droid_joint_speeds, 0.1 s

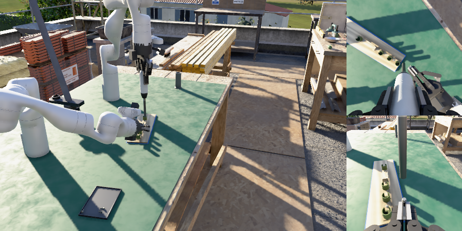R joints -53 79 -67 107 4 36 99, 472 -160 111, -2 91 -42, 100 2 0, 2. L joints 51 42 9 44 -6 94 -91, 469 -108 312, 1 0 -100, 74 -68 1, 32. Camera 958 -1223 702, -28 86 -42, 95 31 1

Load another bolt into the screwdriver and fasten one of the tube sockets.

[0.10, 0.02, -0.03, 0.10, -0.02, -0.25, -0.05, 1.00, 0.00, 0.00, 0.00, 0.00, 0.00, 0.00, 0.00, 1.00]
